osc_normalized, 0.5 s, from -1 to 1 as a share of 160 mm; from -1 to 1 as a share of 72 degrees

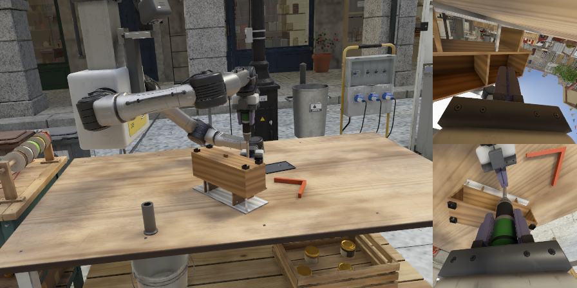R 506 53 280, 0 0 -100, 98 -22 0, 33. L 509 65 83, -16 -97 -18, 99 -16 0, 2. Base. Camera 564 -1317 629, -13 94 -30, 99 11 -6

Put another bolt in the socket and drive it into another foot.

[0.000, -0.001, -0.038, 0.000, 0.000, 0.000, 0.99, -0.001, -0.001, 0.003, 0.000, 0.000, 0.000, 0.99, 0.000, 0.000, 0.000]
